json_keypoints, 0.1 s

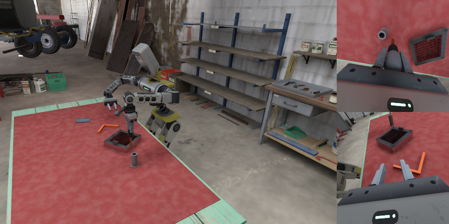R 347 -169 137, 18 90 -40, 98 -19 0, 40. L 487 404 238, 0 0 -100, -10 -99 0, 34. Base. Camera 1048 1488 894, -57 -72 -40, -79 61 3
{"right": {"points": [326.1, -276.2, 185.8, 318.0, -162.7, 137.3, 377.0, -174.4, 137.4]}, "left": {"points": [487.3, 403.3, 358.2, 484.4, 376.8, 238.1, 489.9, 430.6, 238.3]}, "base": [0.0, 0.0, 0.000]}

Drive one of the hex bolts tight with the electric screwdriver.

{"right": {"points": [324.3, -282.9, 187.6, 316.1, -169.4, 139.0, 375.1, -181.1, 138.8]}, "left": {"points": [479.1, 356.9, 347.5, 476.6, 334.7, 227.6, 481.0, 378.7, 227.5]}}
